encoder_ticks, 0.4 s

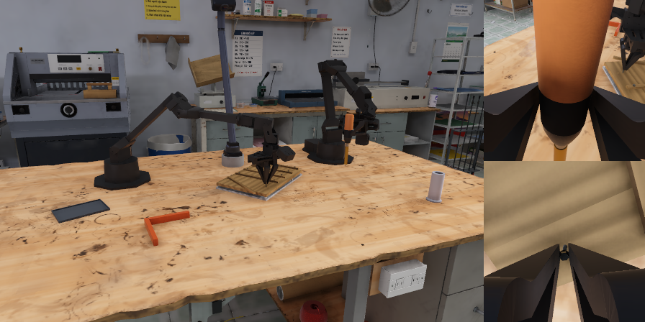R joints 57 49 47 0 85 -140, 364 4 807, 0 -1 -100, -30 95 0, 6. L joints -6 -17 142 88 60 59, 368 324 957, 47 -82 -31, -87 -50 -1, 30. Camera 1417 -471 1230, -90 33 -29, 34 94 1
2701,2604,2580,2046,3011,451,6,1980,1850,3669,3047,2736,2716,30

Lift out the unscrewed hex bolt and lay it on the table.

2701,2604,2580,2046,3009,242,0,1980,1850,3669,3047,2736,2716,20
